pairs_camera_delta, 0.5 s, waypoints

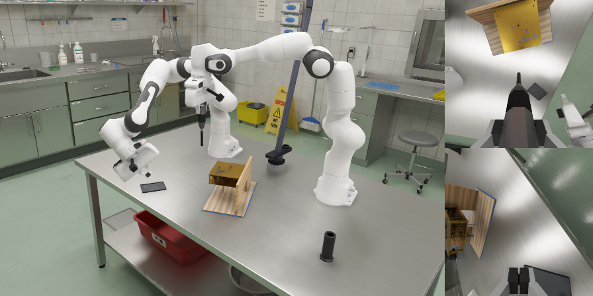R -327 114 1590, 63 76 16, -77 63 9, 2. L -93 -171 1602, -2 92 38, -47 33 -82, 33. Camera 858, 3 -92 -39

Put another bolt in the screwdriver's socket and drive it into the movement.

R: position x=+47 y=-30 z=+11 rotation rx=+19.0 ry=+25.5 rz=-9.4 grip=-2 | L: position x=+0 y=-1 z=-1 grip=-33
